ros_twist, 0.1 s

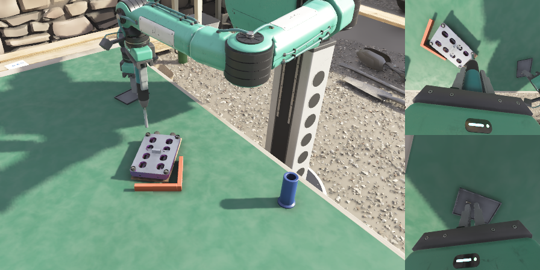R 442 -326 792, 0 0 -100, 71 70 0, 9. L 550 -29 985, -1 0 -100, -16 -99 0, 34. Base. Camera 975 887 1527, -46 -66 -59, -82 57 0

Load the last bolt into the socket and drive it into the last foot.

right_twist: {linear: {x: 0.011, y: 0.002, z: 0.000}, angular: {x: 0.01, y: 0.00, z: 1.36}}
right_gripper: {position: 0.009}
left_twist: {linear: {x: 0.000, y: 0.000, z: 0.000}, angular: {x: 0.00, y: 0.00, z: 0.00}}
left_gripper: {position: 0.024}
cmd_vel: {linear: {x: 0.000, y: 0.000}, angular: {z: 0.00}}
